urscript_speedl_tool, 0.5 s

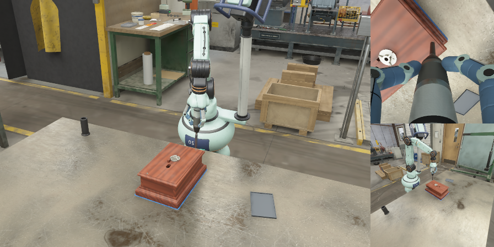R 64 658 1302, -2 100 3, 99 2 -14, 30, tips 0 -24 145, 24 8 145, -15 13 144. Base. Camera 907, 1 45 89, 100 -2 0

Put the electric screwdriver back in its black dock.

speedl(in_tool([0.043, -0.116, -0.033, -0.01, 0.00, 0.24]), a=5)
rq_move(228)
set_thumb([0.000, 0.000, 0.000])
set_index([0.000, 0.000, 0.000])
set_middle([0.000, 0.000, 0.000])
set_base([0.000, 0.000, 0.000])
